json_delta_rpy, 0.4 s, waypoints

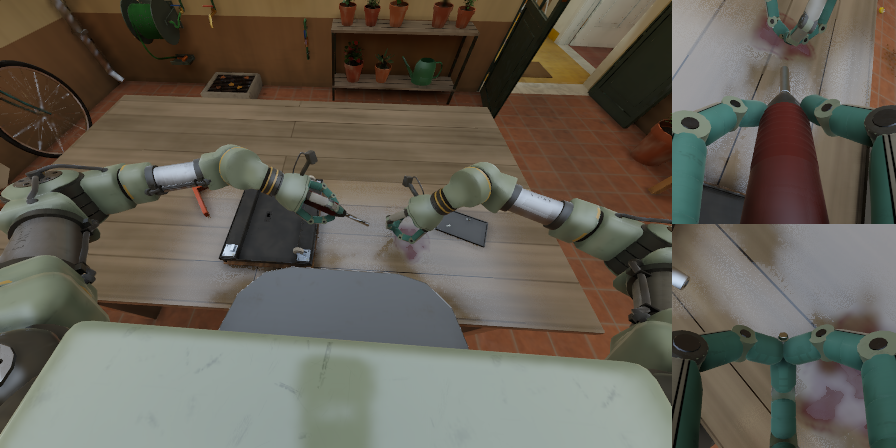R 432 -134 819, 1 54 -84, 15 -83 -53, 0, tips 0 -9 131, 7 4 131, -7 3 131. L 424 31 912, 1 -83 -56, -53 -48 70, 25, tips 0 22 145, 15 -12 144, -19 -7 144. Base. Camera 95 5 1369, 53 4 -85, 7 -100 0

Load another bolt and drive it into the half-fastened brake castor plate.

{"right": {"position": {"x": -7.2, "y": 39.0, "z": 4.8}, "rotation": {"roll": -1.3, "pitch": -22.9, "yaw": 34.2}, "thumb": {"thumb_x": 0.0, "thumb_y": 1.8, "thumb_z": -1.1}, "index": {"index_x": -2.9, "index_y": -0.9, "index_z": -1.7}, "middle": {"middle_x": 1.9, "middle_y": -1.0, "middle_z": -2.2}}, "left": {"position": {"x": -0.1, "y": 0.0, "z": 0.7}, "rotation": {"roll": 1.0, "pitch": -0.3, "yaw": 0.0}, "grip": 0.07, "thumb": {"thumb_x": 0.0, "thumb_y": -21.0, "thumb_z": -10.9}, "index": {"index_x": -24.0, "index_y": 17.9, "index_z": -19.0}, "middle": {"middle_x": 27.1, "middle_y": 13.9, "middle_z": -19.0}}}
